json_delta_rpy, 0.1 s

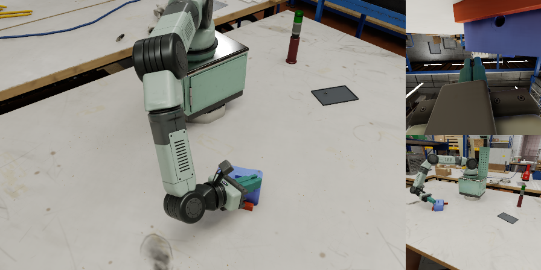R 438 -167 89, 6 96 -27, -99 2 -12, 6. Camera 875 -688 816, -59 48 -65, 63 78 0

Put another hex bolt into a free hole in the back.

{"arm": {"position": {"x": 0.3, "y": 0.4, "z": -2.0}, "grip": 0.04}}
